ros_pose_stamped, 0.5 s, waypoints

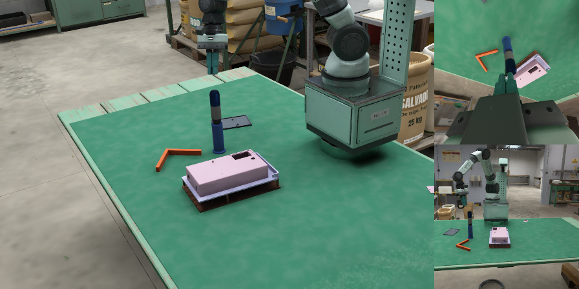R 365 -280 289, 21 22 -95, -73 68 0, 6. Camera 1069 1182 854, -38 -80 -46, -88 46 -8
pose: {position: {x: 0.3653, y: -0.2802, z: 0.2892}, orientation: {x: -0.393, y: 0.906, z: 0.062, w: 0.142}}
gripper: {position: 0.0061}

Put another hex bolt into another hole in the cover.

pose: {position: {x: 0.4563, y: -0.1180, z: 0.2894}, orientation: {x: -0.384, y: 0.819, z: 0.181, w: 0.387}}
gripper: {position: 0.0000}
